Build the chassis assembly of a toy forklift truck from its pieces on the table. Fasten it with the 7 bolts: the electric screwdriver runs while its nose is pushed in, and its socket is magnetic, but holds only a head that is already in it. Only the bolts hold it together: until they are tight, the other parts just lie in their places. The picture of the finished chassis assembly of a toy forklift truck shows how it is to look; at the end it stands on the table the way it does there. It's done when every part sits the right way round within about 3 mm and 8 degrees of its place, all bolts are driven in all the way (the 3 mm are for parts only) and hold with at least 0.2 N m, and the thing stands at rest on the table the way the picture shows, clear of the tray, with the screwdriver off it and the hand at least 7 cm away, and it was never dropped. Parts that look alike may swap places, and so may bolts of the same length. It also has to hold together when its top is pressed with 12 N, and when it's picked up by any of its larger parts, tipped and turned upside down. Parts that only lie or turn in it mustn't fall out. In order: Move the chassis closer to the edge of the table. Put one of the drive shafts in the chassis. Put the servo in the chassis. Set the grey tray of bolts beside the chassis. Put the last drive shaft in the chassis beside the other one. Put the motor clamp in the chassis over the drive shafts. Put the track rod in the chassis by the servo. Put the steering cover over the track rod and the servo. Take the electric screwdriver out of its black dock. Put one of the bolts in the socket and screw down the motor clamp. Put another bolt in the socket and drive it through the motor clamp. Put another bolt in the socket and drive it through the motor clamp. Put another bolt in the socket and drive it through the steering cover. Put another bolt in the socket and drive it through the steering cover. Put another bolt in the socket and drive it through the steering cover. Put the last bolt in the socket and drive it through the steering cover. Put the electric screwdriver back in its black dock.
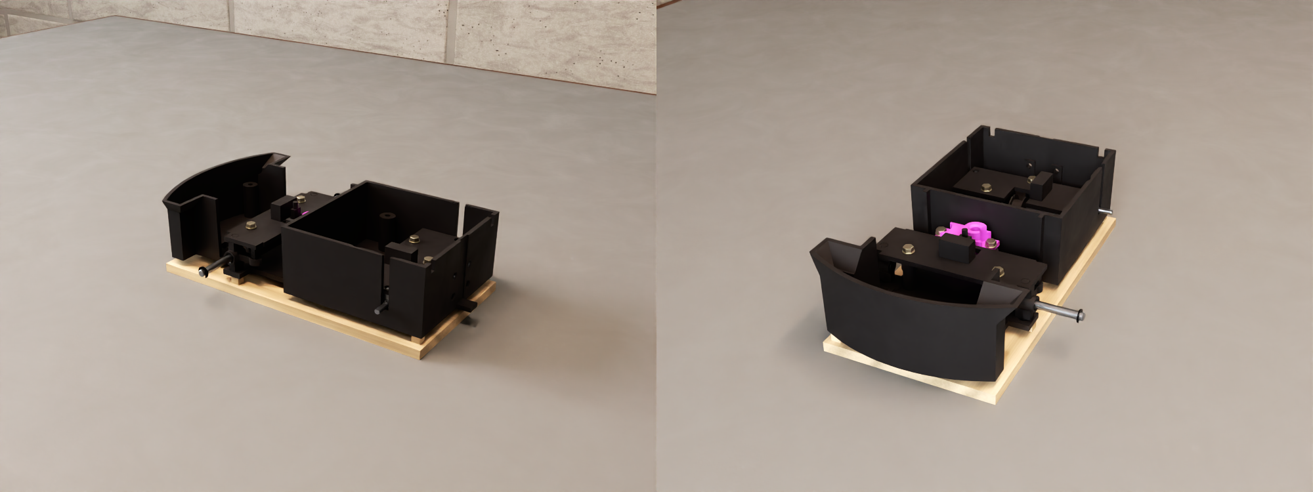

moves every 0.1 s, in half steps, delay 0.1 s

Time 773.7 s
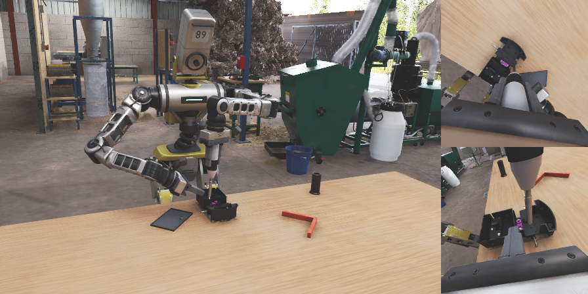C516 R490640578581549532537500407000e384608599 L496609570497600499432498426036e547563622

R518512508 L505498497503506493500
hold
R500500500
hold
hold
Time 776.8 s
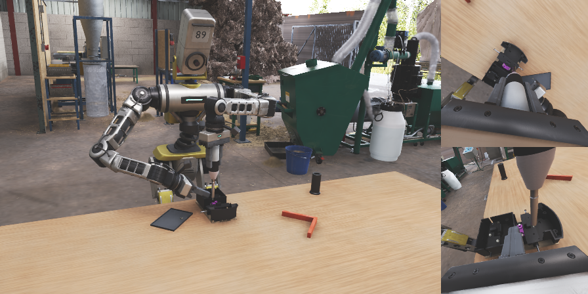C516 R492641579582547532537500407000e386611600 L496609570500600500430500428036e545562622

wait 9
R500502500 L500504500
R500508502 L500520500
R500510502 L500530500
R500506502 L500528500
L498520502
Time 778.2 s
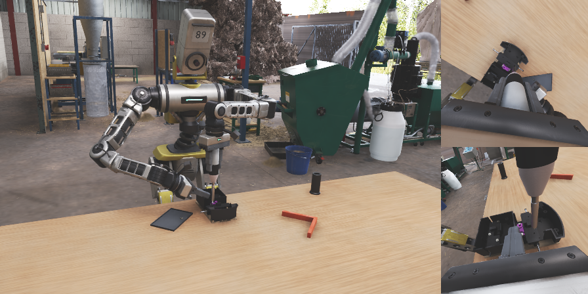C516 R492643579582547533537500407000e386611601 L496614569500600500430500428036e545565622

L498510502
L500504500
L500504500
hold
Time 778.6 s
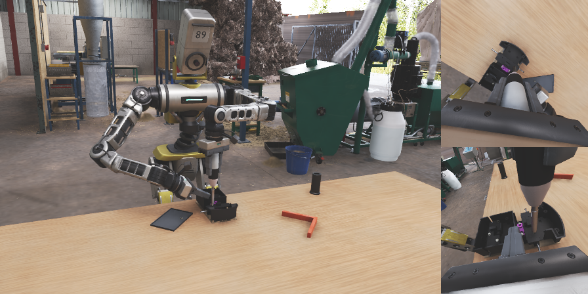C516 R492643580582547533537500407000e386611601 L496617570500600500430500428036e546566622

L500500500
hold
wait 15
R500502500 L500500500
R500508500 L500506500
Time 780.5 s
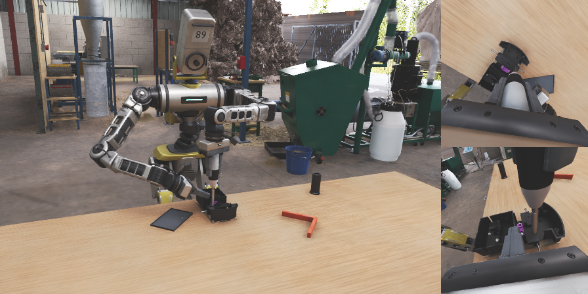C516 R492643579582547532537500407000e386611601 L496617570500600500430500428036e546566622

R500512500 L500510500
R500518500 L500512500
L500516500
hold
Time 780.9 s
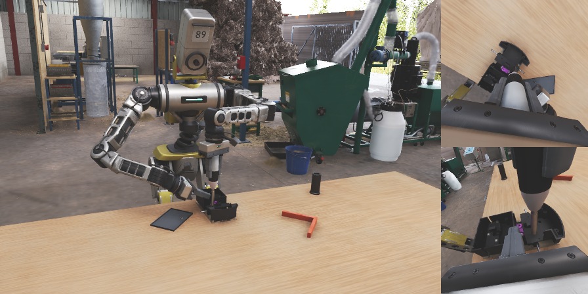C516 R493643579583545532537499407000e387612601 L496619570500600500430500428036e545567622

L500510500
L500512500
hold
L500512500
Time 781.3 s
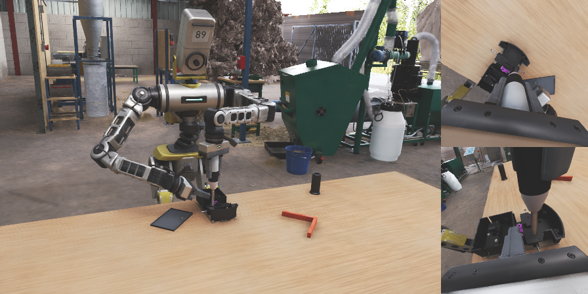C516 R493643579583545532537499407000e387612601 L496619570501600500430500428036e545567622

hold
L500514500
hold
hold
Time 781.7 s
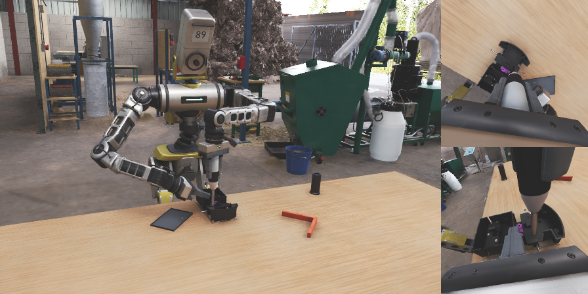C516 R493643579583545532537499407000e387612601 L496619570501600500430500428036e546567622

hold
hold
hold
hold
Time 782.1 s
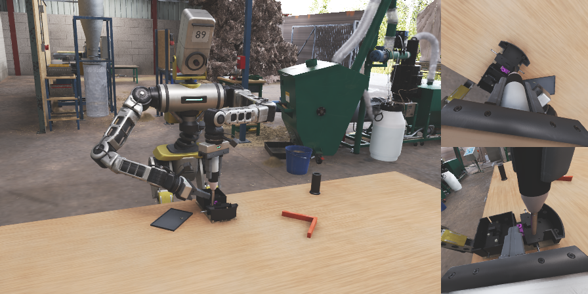C516 R493643579583545532537499407000e387612601 L496619570501600500430500428036e546567622

hold
hold
hold
L500512500
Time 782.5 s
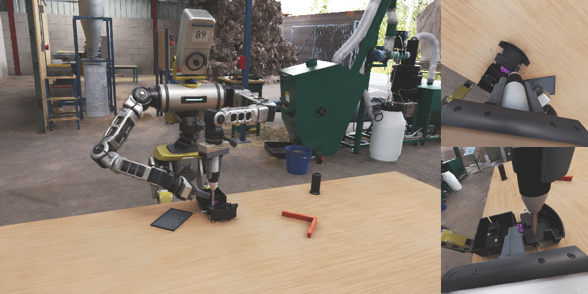C516 R493643579583545532537499407000e387612601 L496619570501600500430500428036e546567622

hold
L500514500
hold
hold
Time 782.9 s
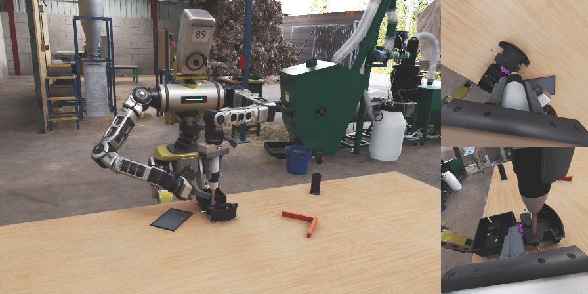C516 R493643579583545532537499407000e387612601 L496620570501600500430500428036e546567622

R496520501
hold
R496518501
hold
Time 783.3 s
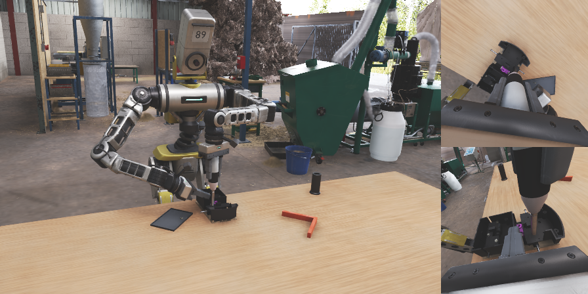C516 R492643579583545532537499407000e387612601 L496620570501600500430500428036e546568622

hold
L500514500
hold
R497520503
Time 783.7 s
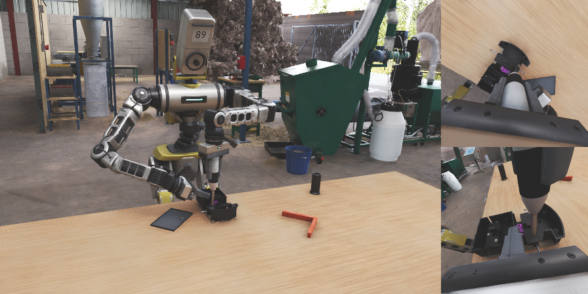C516 R492643579583545532537499407000e387612601 L496620570501600500430500428036e546568622

hold
hold
L500514500
hold
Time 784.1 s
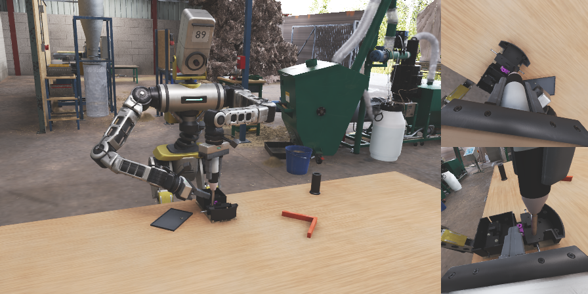C516 R492643579583545532537499407000e387612601 L496620570501600500431500428036e546568622

hold
hold
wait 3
Le502486500
hold
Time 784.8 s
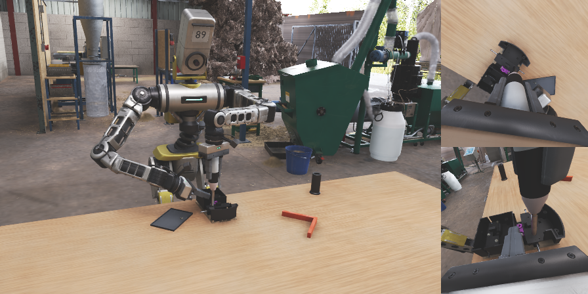C516 R492643580583545532537499407000e387612601 L496620570500600500430500428036e546566622

hold
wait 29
L500508500
L502496500
L502482500
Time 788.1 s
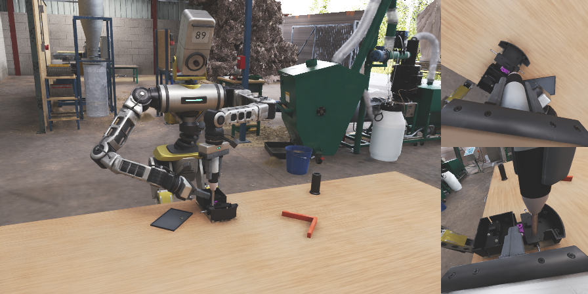C516 R492643580583545532537499407000e387612601 L496619570500600500430500428036e546565622

L500474500
R496520501 L500456502
L498450500
R491512498 L500452498
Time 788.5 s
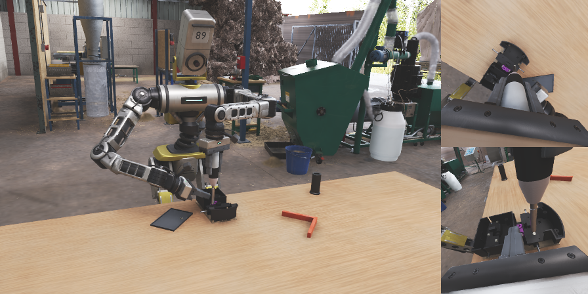C516 R492643579583545532537499407000e387612601 L497613570500600500430500428036e546561622

R480494494 L500462498
R474484491509506512516 L500476500
R479480488525518523500 L500486500
R483490487538528535500
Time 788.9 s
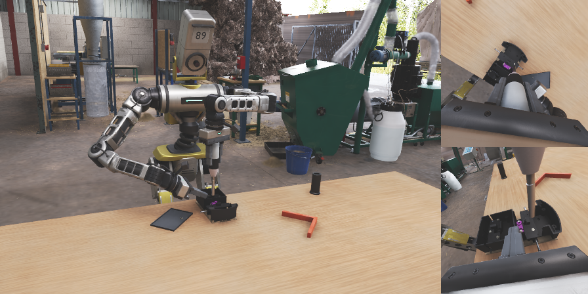C516 R488641578581549532533507406016e383609599 L496606570500600500430500428036e545558622

R487500488543534540500 L500500500
R488504490544538542500
R488504490543540540500
R487504488541544538500 L503498505498506502500
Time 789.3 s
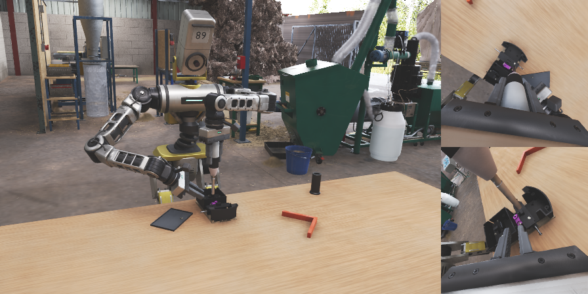C516 R485641575571563529495546411016e383603595 L496606570500600500430500428036e545558622

R487504488541546538500 L509494514496514509500
R488504490539548539500 L520492526491526516500
R490504490537550537500 L529490539487540523500
R490504490535552538500 L532486546484550528500
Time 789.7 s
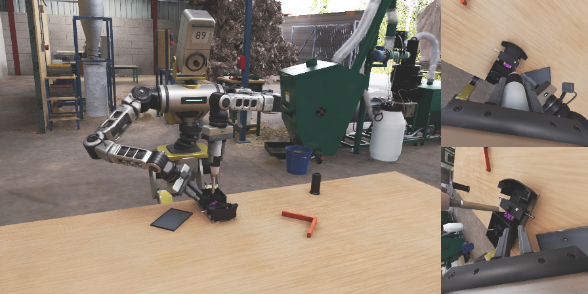C516 R483642573561575525451561437016e385598591 L500604575488599495418487444036e558560628

R490504490532552536500 L531484551480552529500
R487504488530554535500 L531482549475550526500
R487504486528558535500 L530484545474546524500
R487502488526560533500 L526486535478538519500
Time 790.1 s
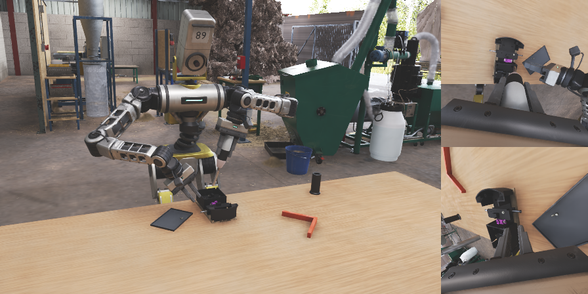C516 R480642570549585521418553479016e387595588 L507601586465592486409462482036e575567644

R488502490523560532500 L518488525484526514500
R487502488521560532500 L510490516490516508500
R485502489519562531500 L504496507
R487502488516564529500
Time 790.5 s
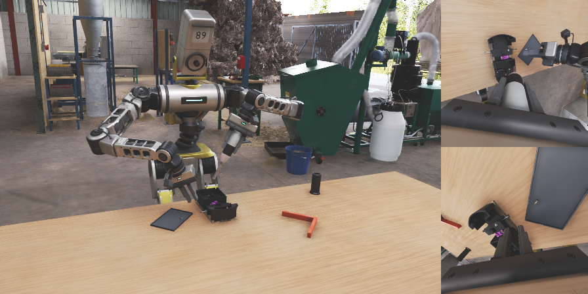C516 R477643567536592515409531527016e390593586 L510600590456588483411455498036e580570651

R487502488514564528500
R487500488510566529500
R485500489508566527500
R487500488505566525500
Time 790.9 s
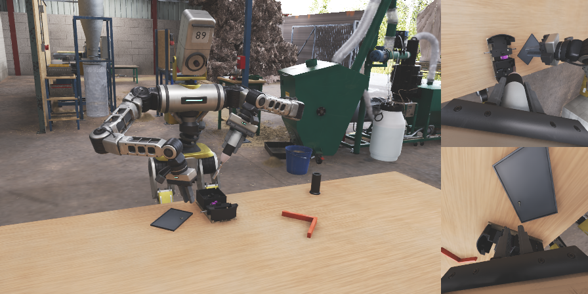C516 R474643565522597509429509570016e394591584 L510600590456588483411455498036e580570651

R487502486503568524500
R487506488501566522500
R487510488498562521500
R490516492497550517500
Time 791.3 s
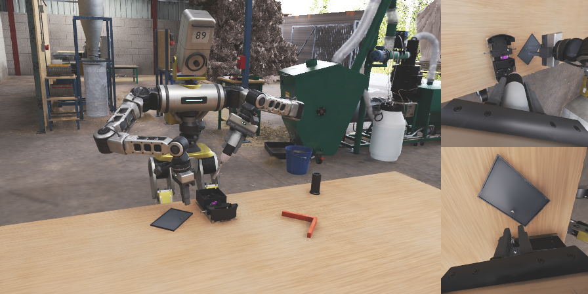C516 R471644562507600502471500596016e399591583 L510600590456588483411455498036e580570651

R493526495496534511500
R495526497497518507500
R500514498
hold
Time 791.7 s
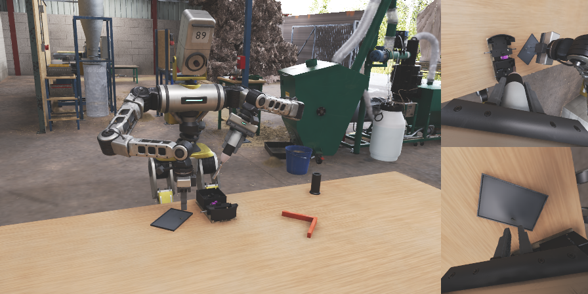C516 R470649561501600500487500599016e401593583 L510600590456588483411455498036e580570651

hold
hold
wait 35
R498504500500502500500
R490518500500506500500
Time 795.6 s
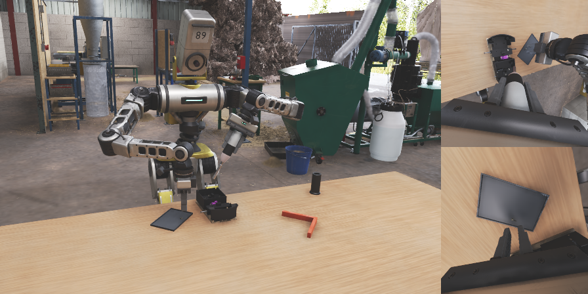C516 R470649561502600500487500599016e401593583 L510600590456588483411455498036e580570651

R482532500500510502500
R482534500500508502500
R488532501500506502500
R492526500
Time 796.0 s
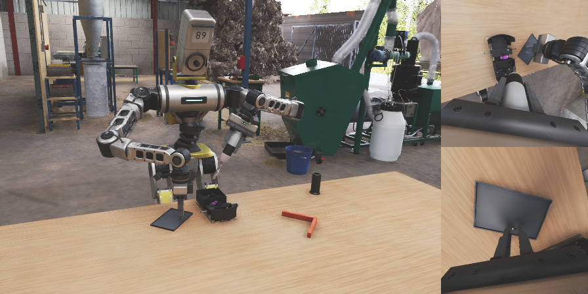C516 R467656561500600500493500600016e399596585 L510600590456588483411455498036e580570651

R498520500
R500512500
R500504500500500500484
hold
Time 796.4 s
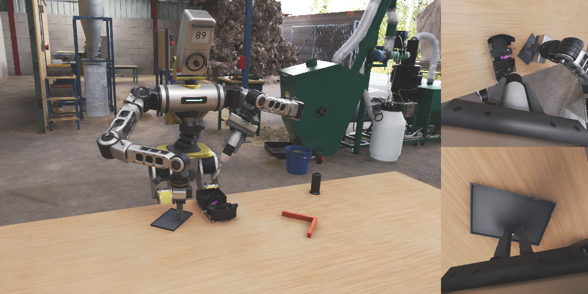C516 R466658561500600500493500600016e399597585 L510600590456588483411455498036e580570651

hold
hold
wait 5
Re503518512
R500500500500498500500
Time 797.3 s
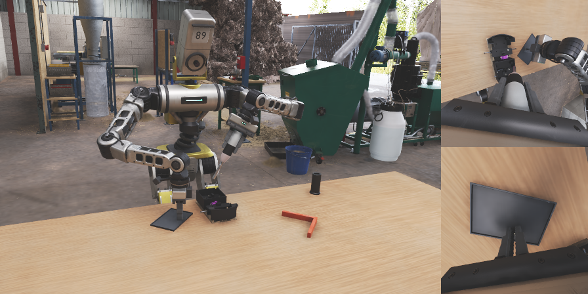C516 R466658561500600500493500600006e399598586 L510600590456588483411455498036e580570651

R498498502500492500500
R497496505500486500500
R495496505500478500500
R493498506500472500500
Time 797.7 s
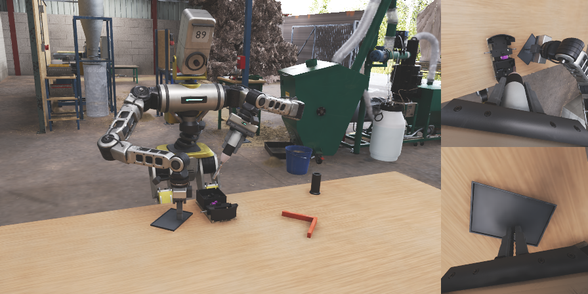C516 R466658562500600500483500599006e398598587 L510600590456588483411455498036e580570651

R495500505500470500500
R495500505500470500500
R493500506500472500500
R495500505500474500500
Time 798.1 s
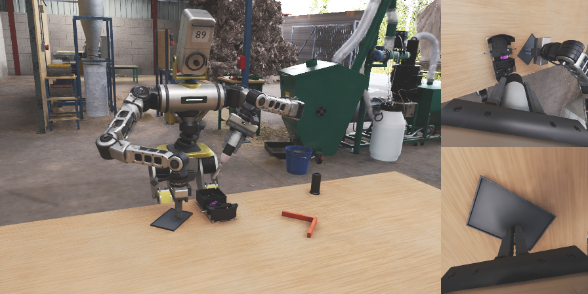C516 R465658563500600501464500593006e396597587 L510600590456588483411455498036e580570651

R497502505500480500500
R498502502500488500500
R498502502
R500500500500500500515
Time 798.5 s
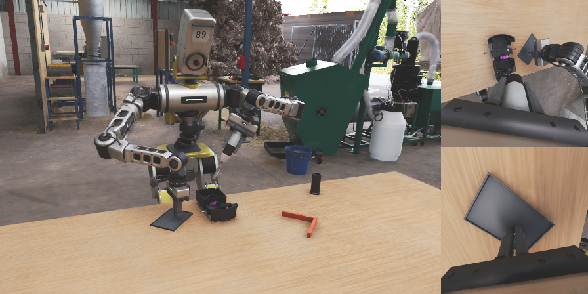C516 R464658564500600500452500588006e396597587 L510600590456588483411455498036e580570651

R500500500500500500511
hold
hold
R502494502500500500493
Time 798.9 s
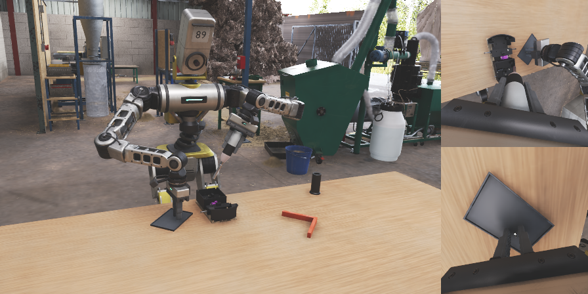C516 R464658564500600500452500588017e396597587 L510600590456588483411455498036e580570651

R507476503
R513462505
R518464508
R518474508
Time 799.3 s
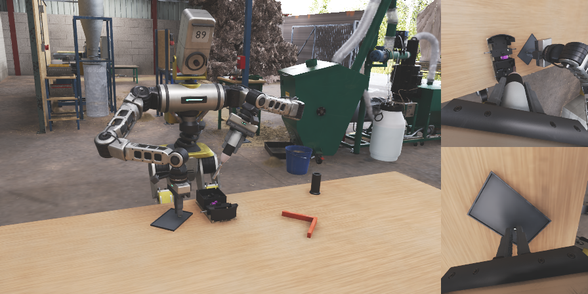C516 R466653565500600500452500588010e397595585 L510600590456588483411455498036e580570651

R511488506
hold
hold
hold
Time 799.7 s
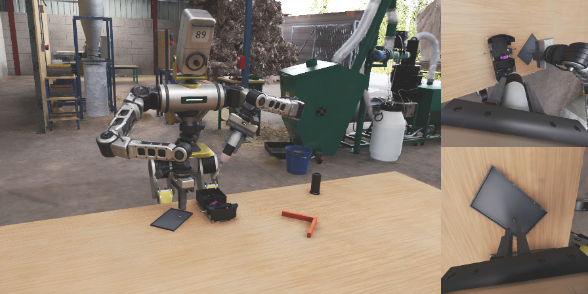C516 R468651566500600500452500588010e399595585 L510600590456588483411455498036e580570651

Re503524512
hold
hold
hold
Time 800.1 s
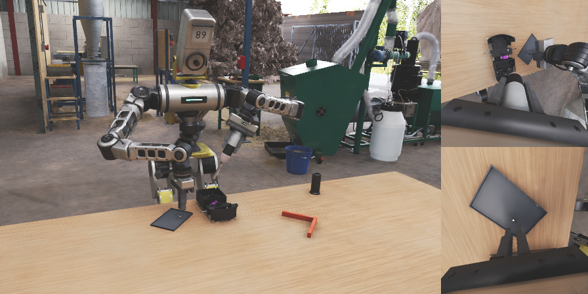C516 R468651566500600501452500588010e399598586 L510600590456588483411455498036e580570651

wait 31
R500502500500502500503
R500514500500504500503
R498526502500506500497
R498528502
